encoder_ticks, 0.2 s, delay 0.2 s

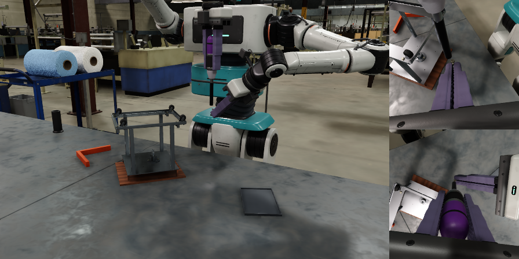R joints 122 -2 -94 87 -58 87 -69, 347 87 356, -1 0 -100, 42 91 0, 32. L joints 59 64 -69 116 -62 63 -65, 346 104 208, -19 -73 -65, -97 24 0, 2. Torso joints 395. Base. Camera 1268 562 459, -83 -48 -29, -50 86 0
3431,2028,974,3036,1392,3038,1268,32,2723,2771,1258,3366,1348,2767,1307,2,395,0,0,2048

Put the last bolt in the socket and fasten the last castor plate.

3426,2022,970,3046,1386,3027,1278,23,2723,2771,1258,3366,1348,2767,1307,0,395,0,0,2048
